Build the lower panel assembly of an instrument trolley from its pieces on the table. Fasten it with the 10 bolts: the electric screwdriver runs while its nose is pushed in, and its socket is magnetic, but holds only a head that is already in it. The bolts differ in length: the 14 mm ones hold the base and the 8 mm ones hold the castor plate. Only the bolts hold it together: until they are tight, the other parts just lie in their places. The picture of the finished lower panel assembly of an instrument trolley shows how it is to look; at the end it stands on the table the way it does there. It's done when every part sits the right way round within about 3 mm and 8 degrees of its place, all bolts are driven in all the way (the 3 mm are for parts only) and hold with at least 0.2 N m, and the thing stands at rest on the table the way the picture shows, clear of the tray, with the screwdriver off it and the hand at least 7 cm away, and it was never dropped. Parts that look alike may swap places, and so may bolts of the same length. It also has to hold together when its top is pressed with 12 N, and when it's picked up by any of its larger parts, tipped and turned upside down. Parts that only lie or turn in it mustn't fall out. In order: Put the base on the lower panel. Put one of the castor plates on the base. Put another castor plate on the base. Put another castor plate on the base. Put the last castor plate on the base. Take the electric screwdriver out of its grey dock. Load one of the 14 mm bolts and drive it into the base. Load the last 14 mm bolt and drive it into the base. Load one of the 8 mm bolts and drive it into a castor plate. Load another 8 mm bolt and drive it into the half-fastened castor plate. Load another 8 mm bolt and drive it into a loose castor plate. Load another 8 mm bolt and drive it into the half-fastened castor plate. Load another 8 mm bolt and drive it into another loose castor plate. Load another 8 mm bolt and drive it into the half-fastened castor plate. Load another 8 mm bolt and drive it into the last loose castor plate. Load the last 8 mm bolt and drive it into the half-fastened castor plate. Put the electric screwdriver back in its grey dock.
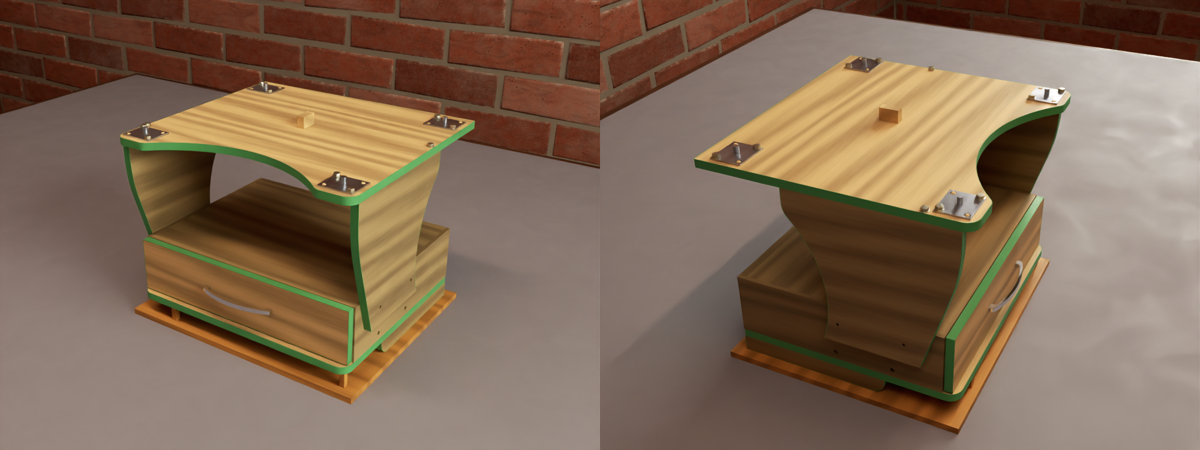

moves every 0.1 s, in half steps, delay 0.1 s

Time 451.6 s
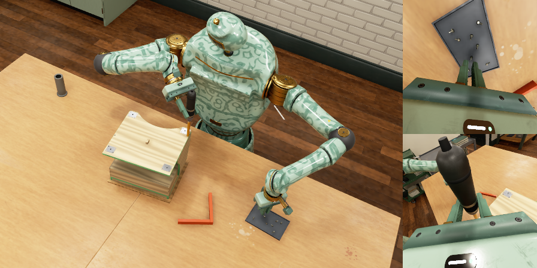C549 R508780521548544424416501446031e422784590 L582854469498600503406499466010e643784506

R501510499
hold
hold
hold
hold
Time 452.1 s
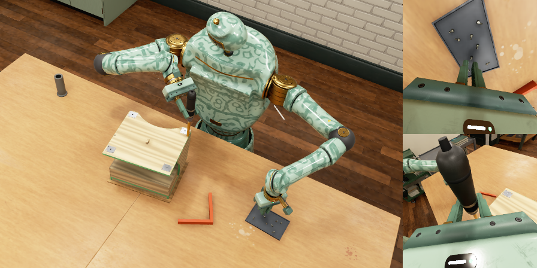C549 R508780521548544424416500447031e422783590 L582854469498600503406499467010e643784506

hold
hold
hold
hold
hold
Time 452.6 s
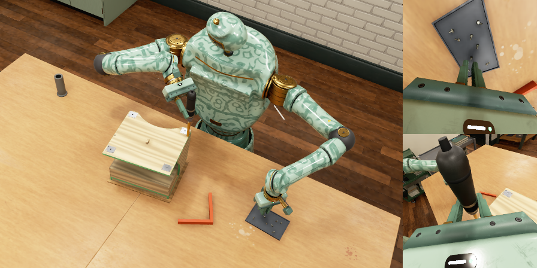C549 R508781521548544424415501447031e422784590 L582855469498600503406499467010e643784506

hold
R500510500
hold
hold
hold
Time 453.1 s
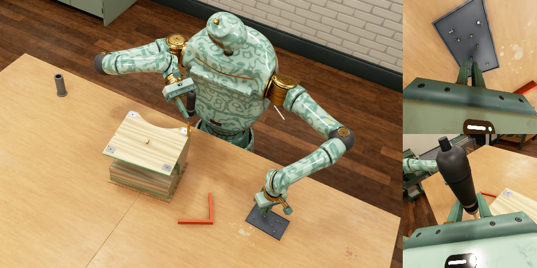C549 R508781521548544424416501447031e421784590 L582854469498600503406499467010e643784506

hold
hold
hold
hold
R501510499
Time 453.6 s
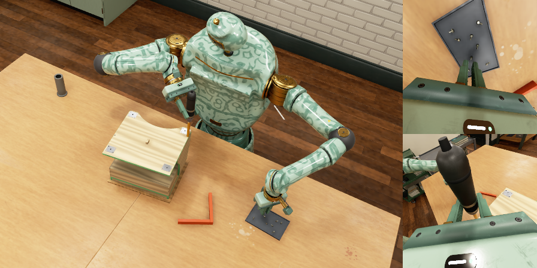C549 R508781521548544424416501447031e422784590 L582855469498600503406499467010e643784506

hold
hold
hold
hold
hold
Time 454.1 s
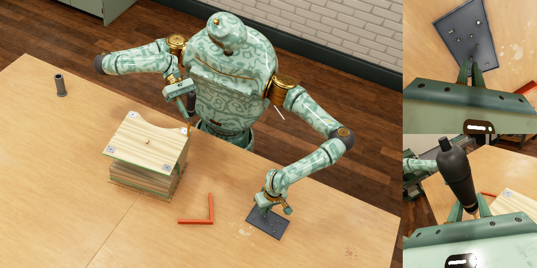C549 R508781521548544424416501447031e422784590 L582854469498600503406499467010e643784506

hold
hold
hold
hold
hold
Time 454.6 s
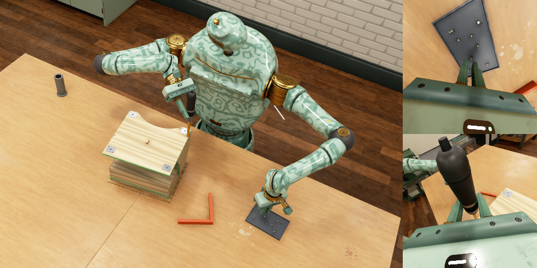C549 R508781521548544424416501446031e422784590 L582854469498600503406499467010e643784506

Re522570463
hold
hold
hold
hold
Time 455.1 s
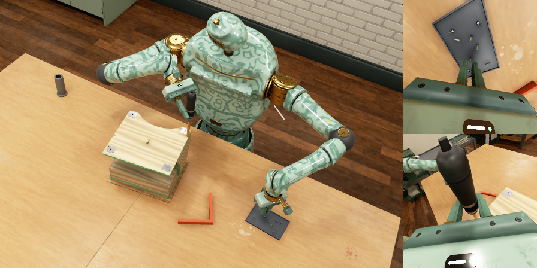C549 R508781521548545425415501447031e424792585 L582855469498600503406499467010e643784506

hold
hold
hold
hold
hold
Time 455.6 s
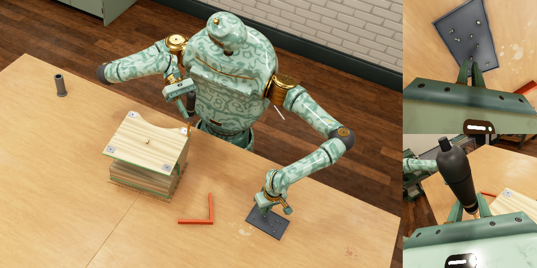C549 R508781521548544424415501447031e424792585 L582854469498600503406499467010e643784506

R501504499
R500500500
R500490500
R499480499
R494468492500496500500
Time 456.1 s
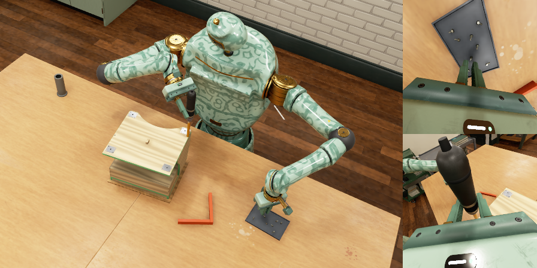C549 R508780521548545425416501447031e424791585 L582855469498600503406499466010e643784506

R488456486499490501500
R479452473500482500500
R470448462499476499500
R465448455499474499500
R467452459499476499500
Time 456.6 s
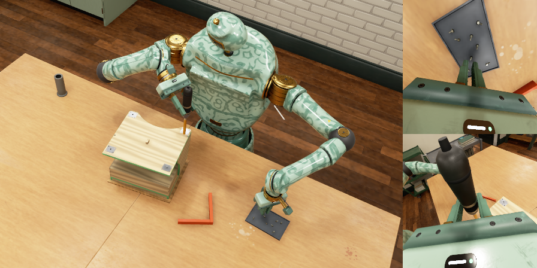C549 R504770515557546431423501437031e425788584 L582855469498600503406499466010e643784506

R477464471499482499500
R488480486
R496492496500498500500
hold
hold
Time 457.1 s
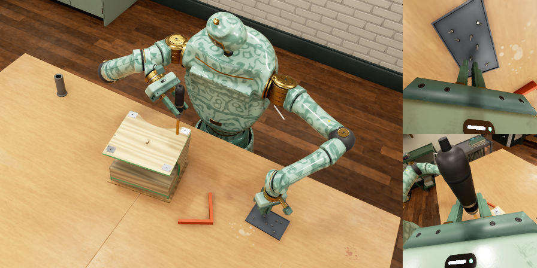C549 R499762508566545439432501427031e427785581 L582855469498600503406499467010e643784506

hold
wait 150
L500502503500502500500
L500506503
L500508500
L500510500
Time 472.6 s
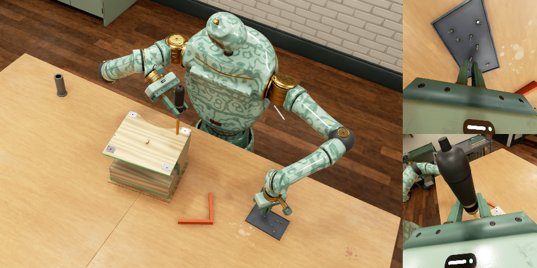C549 R499763508566545439432501427031e427785581 L582855469498600503405499467010e643785506

L501512501
L501510501
L501506501
L499504501
hold
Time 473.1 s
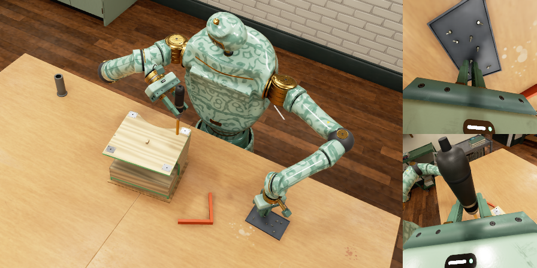C549 R499763508566545439432501427031e427785581 L582858469498600503405499467010e643786505

L500500500
L501500501
L501502501
L501504501
L501498501
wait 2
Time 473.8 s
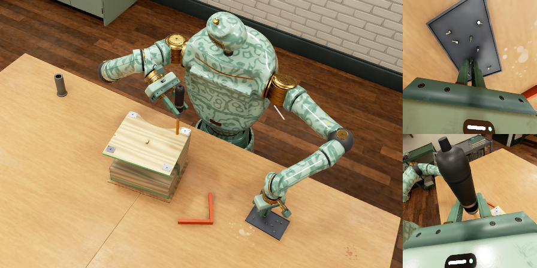C549 R499763508566545439432501427031e427785581 L582859469498600503405499467010e643786505

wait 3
L500500500499500499497
hold
L501498501
L501498501500500500497
hold
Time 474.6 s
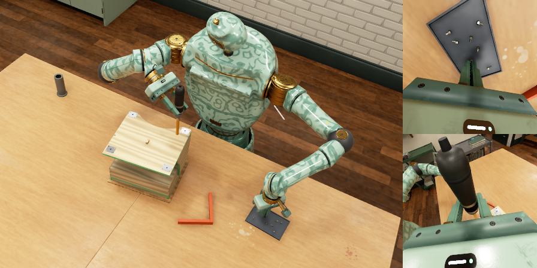C549 R499763508566545439432501427031e427785581 L582859469499600502405500467003e643786505

hold
hold
hold
L499498501500500500507
hold
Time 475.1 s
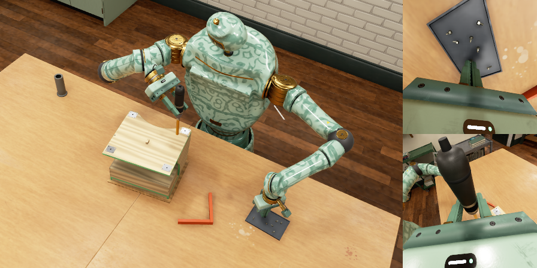C549 R499763508566545439432501427031e427785581 L582859469499600502405500467002e643786505

L501500501500500500507
hold
L501498501499500501507
hold
L500498500500500500500
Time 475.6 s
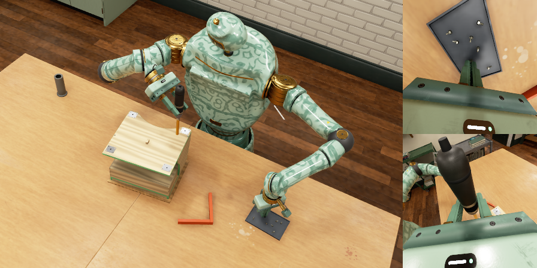C549 R499763508566545439432501427031e427785581 L582859469499600502405499467002e643786505

hold
hold
hold
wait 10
L500498503500500500490
L500494503
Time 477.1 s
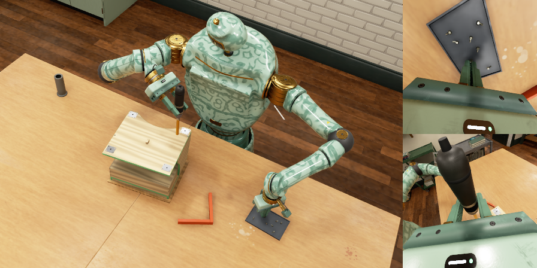C549 R499763508566545439432501427031e427785581 L582859469499600502405500467002e643786505

L499486501
L499474501
L494462503501504501500
L479458511505518510500
L460458520508534518500
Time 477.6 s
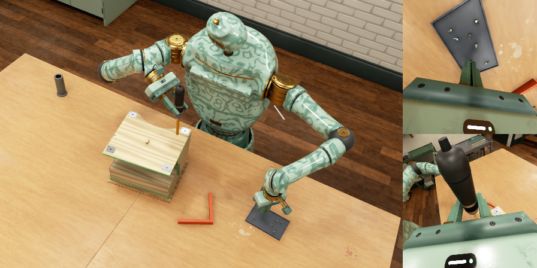C549 R499763508566545439432501427031e427785581 L581853469498600503405499470002e643784506

R500496503500502500500 L438454530510554528500
R499494504500504500500 L420444535510572536500
R500494503500504500500 L411438538508578545500
L410438543504578552500
R501496501500502500500 L412438544499578555500
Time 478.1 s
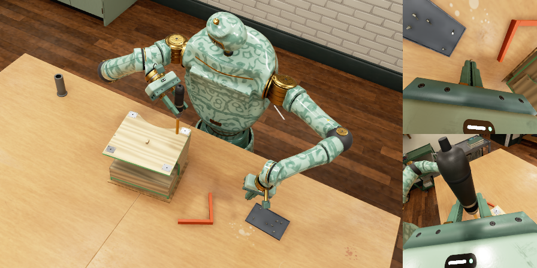C549 R498762508564545438430501429031e427785581 L562839478474595519408470525002e640782504

L412436544493576558500e481500488
L409434544489572563500
L407432543485568564500
L407434540481562566500
L406434542477560571500
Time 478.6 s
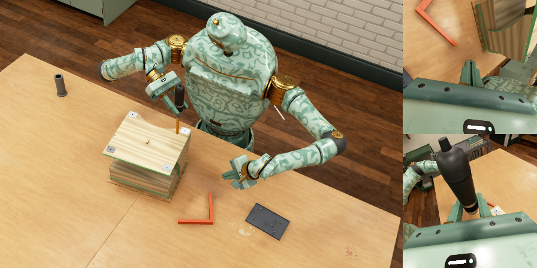C549 R498762508564545438429501429031e427784581 L539822490447576538469441574002e634783500

L407434540471554574500
L411434538469550577500
L413434537466544577500
L413436537466538577500
L418444537468530568500e451536488
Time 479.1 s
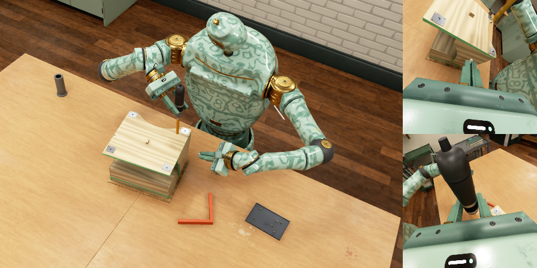C549 R499762508564545438430501429031e427784581 L516805500427546551540468586002e624791496

L428454535472520558500
L442468531482510538500
L455484526494504519500
L463494523
L470500521499500501500
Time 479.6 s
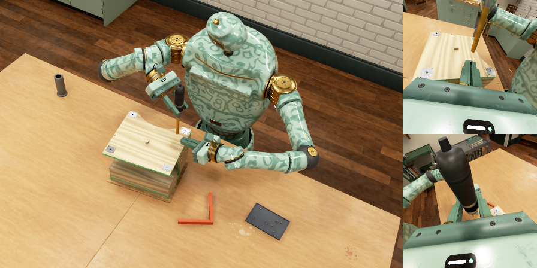C549 R498762508564545438430501429031e427784581 L500797508421527556558501582002e612797493

L481500515
L490500508
L497498503
hold
hold
hold
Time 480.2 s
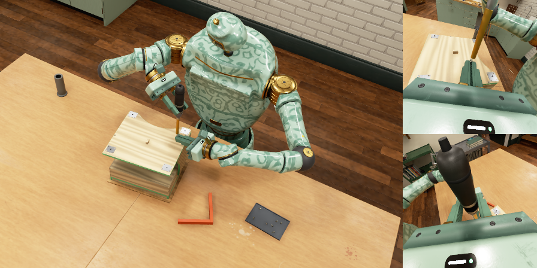C549 R498762508564545438430501429031e427784581 L496797511421527555558501582002e608798493

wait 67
R500498500500502500500
R500500497500512500500
R498502496500522500500
R497504497500530500500
R497504500500532500500
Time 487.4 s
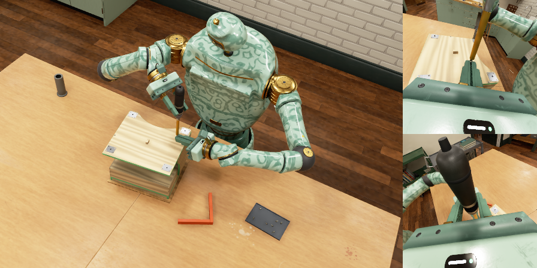C549 R498763507556546431422502437031e427784582 L496797510421527555558501582002e608798493

R499504501499526501500
R499502501499518501500
R499502501499514499500
R499502501500514500500
R499502501500514500500
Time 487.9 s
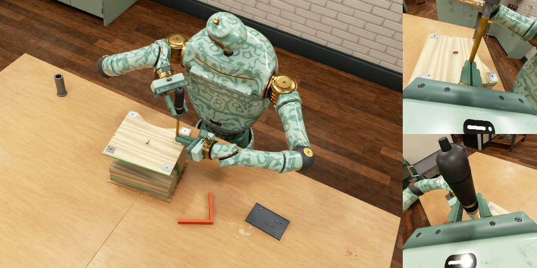C549 R497764507542545421411501454031e426781583 L496797510421527555558501582002e608798493

R499502501500512500500
R501498501500498500500
hold
hold
L501498501
